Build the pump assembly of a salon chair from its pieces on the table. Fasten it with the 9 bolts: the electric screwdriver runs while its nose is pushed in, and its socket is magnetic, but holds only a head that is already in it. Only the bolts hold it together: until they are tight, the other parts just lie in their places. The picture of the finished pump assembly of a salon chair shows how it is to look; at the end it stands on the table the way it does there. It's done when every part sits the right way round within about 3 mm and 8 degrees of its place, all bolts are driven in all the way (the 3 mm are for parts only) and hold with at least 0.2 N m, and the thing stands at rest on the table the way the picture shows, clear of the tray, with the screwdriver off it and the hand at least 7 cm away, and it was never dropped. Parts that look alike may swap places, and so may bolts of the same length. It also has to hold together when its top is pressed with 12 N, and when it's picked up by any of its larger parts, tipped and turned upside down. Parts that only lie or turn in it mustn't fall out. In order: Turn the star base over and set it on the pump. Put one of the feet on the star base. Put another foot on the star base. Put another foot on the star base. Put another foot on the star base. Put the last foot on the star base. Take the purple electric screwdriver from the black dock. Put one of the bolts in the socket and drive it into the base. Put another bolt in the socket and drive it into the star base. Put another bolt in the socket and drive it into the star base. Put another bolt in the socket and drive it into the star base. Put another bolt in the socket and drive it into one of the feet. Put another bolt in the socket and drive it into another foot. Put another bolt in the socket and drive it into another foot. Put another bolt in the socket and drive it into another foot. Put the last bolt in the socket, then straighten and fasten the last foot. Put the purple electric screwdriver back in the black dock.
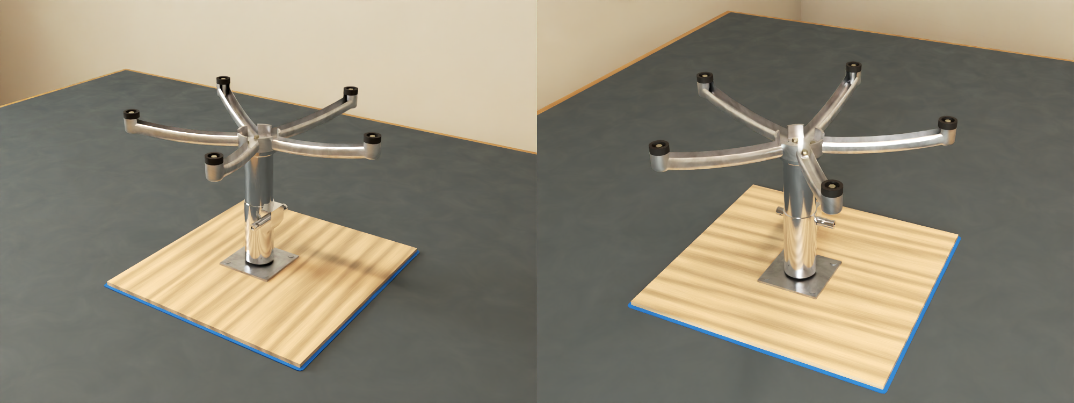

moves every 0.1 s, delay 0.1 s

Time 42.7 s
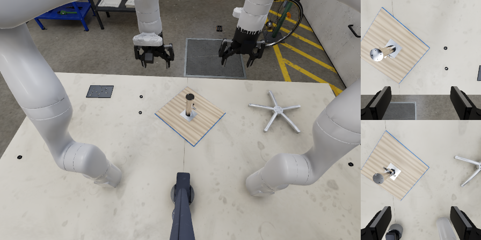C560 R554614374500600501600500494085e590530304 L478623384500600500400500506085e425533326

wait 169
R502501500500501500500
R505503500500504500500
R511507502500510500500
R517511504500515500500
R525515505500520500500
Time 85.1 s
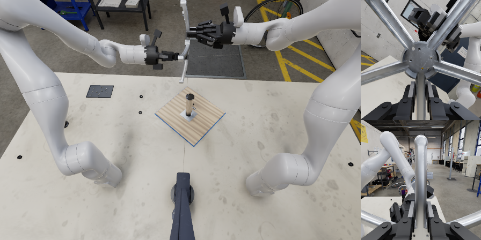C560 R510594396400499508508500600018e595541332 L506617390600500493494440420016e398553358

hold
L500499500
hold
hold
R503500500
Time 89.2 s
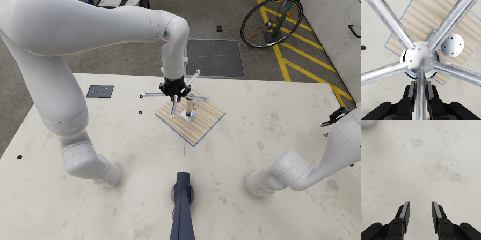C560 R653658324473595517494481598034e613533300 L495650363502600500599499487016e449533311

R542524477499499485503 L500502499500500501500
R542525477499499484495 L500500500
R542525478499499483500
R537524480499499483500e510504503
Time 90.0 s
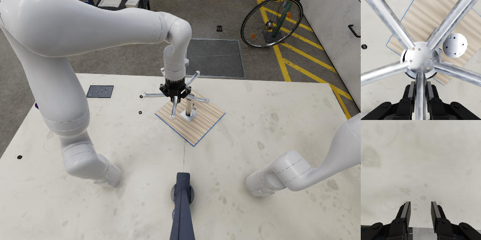C560 R685678306515598513484489598032e625537299 L495651363500600500599500488016e451533311

R514515493499500489500
R514514493499499489500
R510512494500499490500
R507510496500500492500
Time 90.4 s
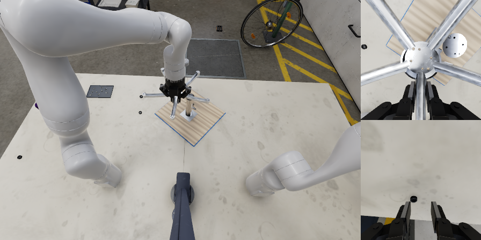C560 R691685302530595511482494598032e631538293 L495651363500600500599500488016e451533311

R505508497499500493500
R505508498499500494500
R506507497500500493500
R506508498500500493500
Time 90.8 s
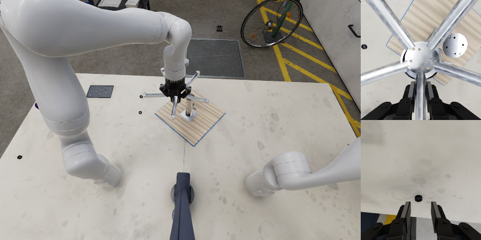C560 R694689300539592510481498598032e638541279 L495651363500600500599500488016e451533311

R505509498500500493500
R505507500500499493500
hold
R501500501500500498500
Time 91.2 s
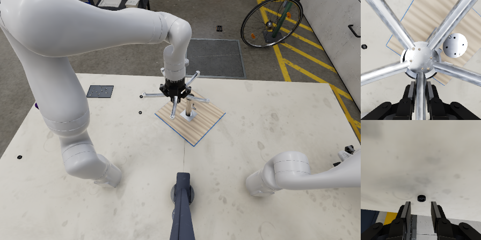C560 R696692300548587509480500598032e647548267 L495651363500600500599500488016e451533311

hold
hold
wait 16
L501500500
L504501500
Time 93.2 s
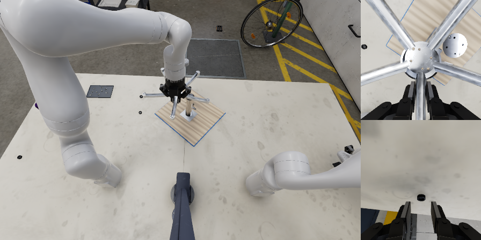C560 R696692300548587509481500598032e648549266 L495651363500600500599500488016e451533311

L508502501
L513503502
L517504502
L521505502
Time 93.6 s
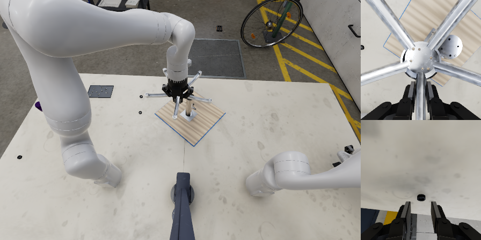C560 R696692300548587509481500598032e648549266 L499652363500600500599500488016e453534312

L522505503
L520506503500500500500
L517506502
L512506501
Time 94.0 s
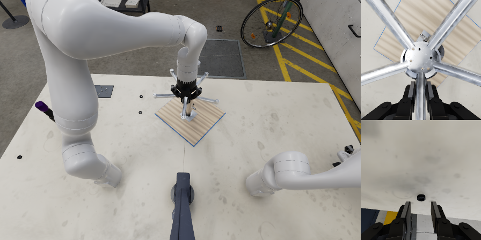C560 R696692300548587509481500598032e648549266 L507655364499600500599501488016e460538315

L507506501
L503505501
L501504501
L499503500
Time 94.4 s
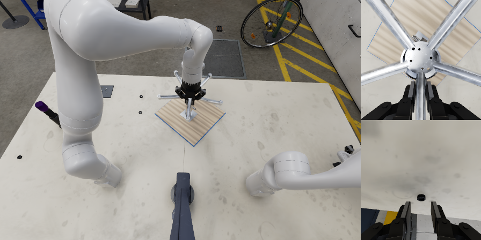C560 R696692300548587509481500598032e647549266 L511657364500600500599500488016e464539317

hold
hold
hold
hold
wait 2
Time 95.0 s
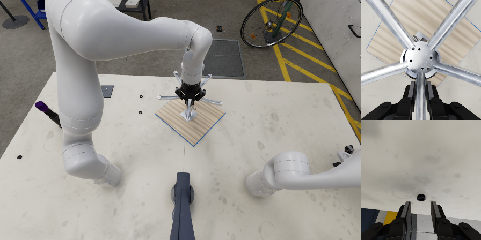C560 R696692300548587509481500598032e648549266 L511658364500600500599500488016e464539317

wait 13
L500500500
L500501500
L500502500
L500502500
L500501500500500500526
hold
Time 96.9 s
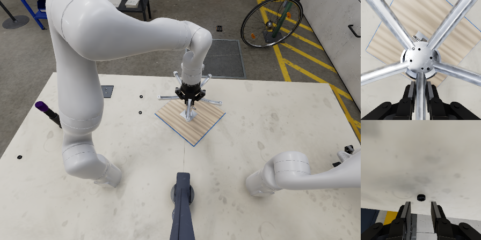C560 R696692300548587509481500598032e648549266 L511659364500600500599500488016e464540317

hold
hold
hold
hold
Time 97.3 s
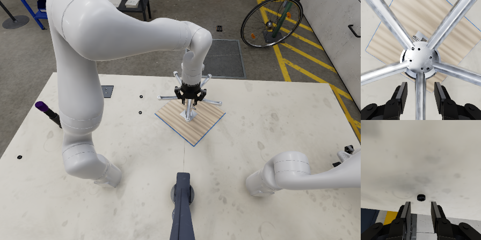C560 R696692300548587509481500598032e648549266 L511659364500600500599500488042e464540317

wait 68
R502502500
R505503501
R510505502
R514508504
R516510504
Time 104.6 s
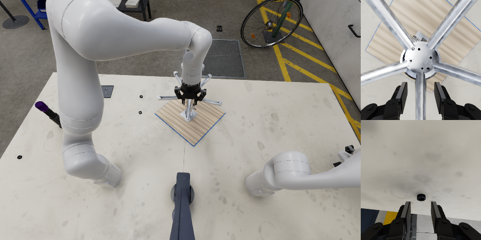C560 R698693300549587509481500598032e649550267 L511659364500600500599500488042e464540317

R516511504
R513510503
R508510502e512511495
R504507501
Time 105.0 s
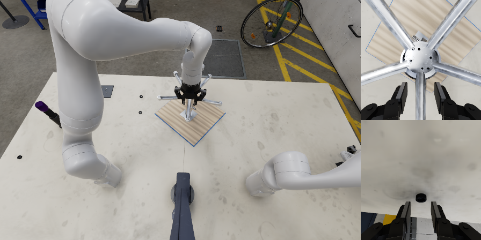C560 R705697301548587509481500598032e655554268 L511659364500600500599500488042e464540317

R502504499
R500502500
hold
hold
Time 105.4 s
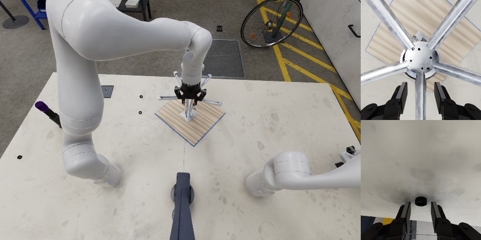C560 R706700302548587509481500598032e658557267 L511659364500600500599500488042e464540317

R500500500500500500468
hold
hold
hold
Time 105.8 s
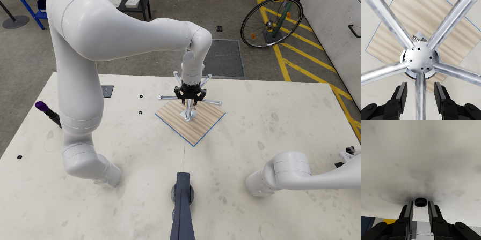C560 R706700302548587509481500598017e658557267 L511659364500600500599500488042e464540317

hold
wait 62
R500499500
R500497500500499500500 L500496500
R498494501499498500500 L500492500
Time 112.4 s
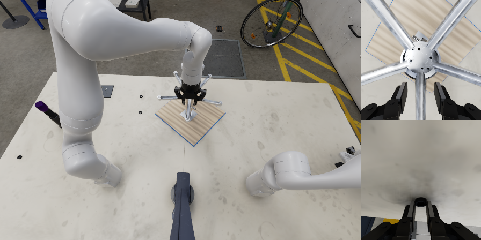C560 R705700302548587509481500598017e658557267 L511659364500600500599500488042e464540317

R493490503498495501500 L500484501
R487487508496491503500 L498478501500501500500
R480483511493486504500 L494471505499503500500
R473482516492482506500 L489469509498506500500
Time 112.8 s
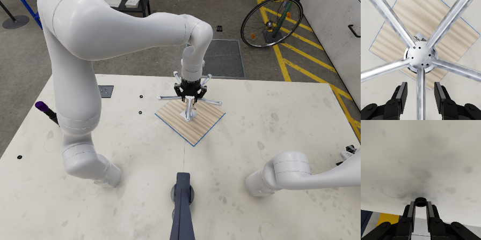C560 R703696303546588510473503596017e652552270 L511652365500600500599500487042e461538315

R471483518492481506500 L484471512497508499500
R472484520493481506500 L482474514497510499500
R470485521493480506500 L477478516496512499500
R469485523493479506500 L473481517496514498500e479497515
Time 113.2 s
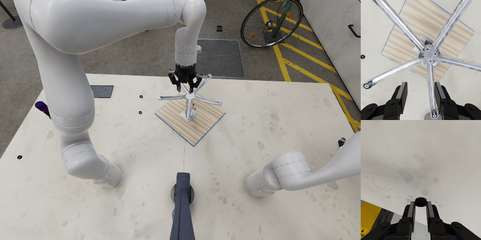C560 R691688311536593512447510584017e637541288 L504640370501600497597498476042e455536317

R466485525493479506500e461489535 L467486518496515498503e472498519
R464484526494478506500 L462492517496516496500e468498520
R462483526494477507500 L458498516496517495496e465498518
R462483526495477506500 L456505514496517494500e463499517
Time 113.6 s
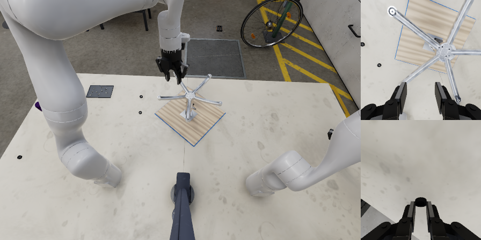C560 R677682322524596513423511563017e621536302 L491633377503600491589493455045e444535324

R463484526496478506500 L456510511497516494491e462500516
R461484526497478506500 L456516510498515493500e461502514
R460484525498478506500 L458521508498515492500e461503514
R459484525499478506500 L458525506499515492500e459505514
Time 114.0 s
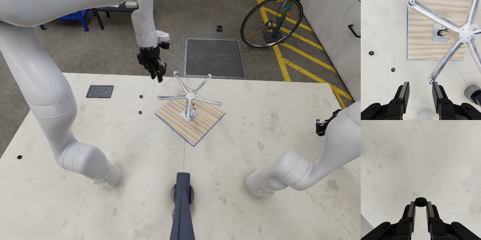C560 R661674333512598513406507533017e609532303 L473637383510598485574483435036e428535331

R458484523500479506500 L461527504500514491497e455508514
R457484522501479505500 L463530503501514491500e451511514
R456484521501478505500 L464533502502514490500e446515514
R455484520501478506500 L466535500504514489500e441519513
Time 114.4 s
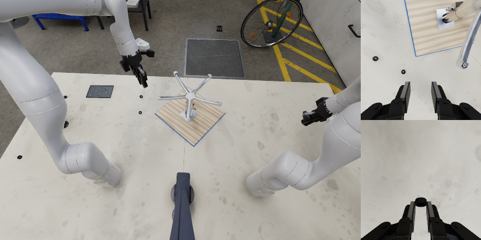C560 R643667344500599515400500502017e601530298 L456649386518597482555475420033e409538337

R456485519502479506500 L469536499505514489500e443521510
R457486517503479506500 L473538497506514489500
R456486515503479505500 L476540496508514489500
R454487513504479505500 L479542495510515489500
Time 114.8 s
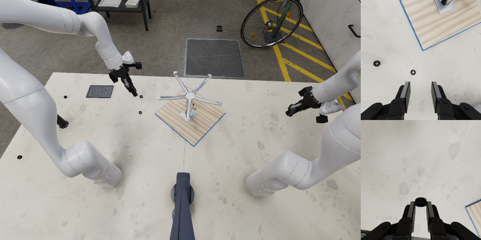C560 R624661352488598515405493470017e597529295 L443665386530594483532473409033e386547343

R452487512505479506500 L483542494513516488500
R450486511506478506500 L489540493514515489500
R450487509506477506500 L495534493514512490500
R450488507507477506500 L500525495511510492500
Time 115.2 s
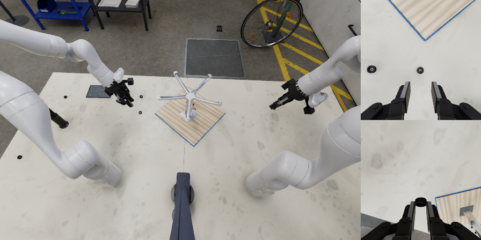C560 R604655358476596516420490441017e594528291 L436683383543590490506486401033e366560344

R450488506508477507500 L500517496508506495500
R450489504509477507500 L501509498505503498500
R450490502509478506500
R450491500509482505500
